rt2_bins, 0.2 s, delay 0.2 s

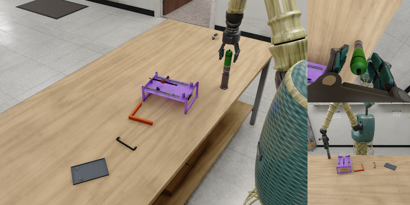R 242 -766 201, 0 0 -100, -95 33 1, 64. Base. Camera 414 646 946, 14 -78 -61, -99 -15 -3

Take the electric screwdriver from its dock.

0 128 128 122 128 128 128 109 128 128 128
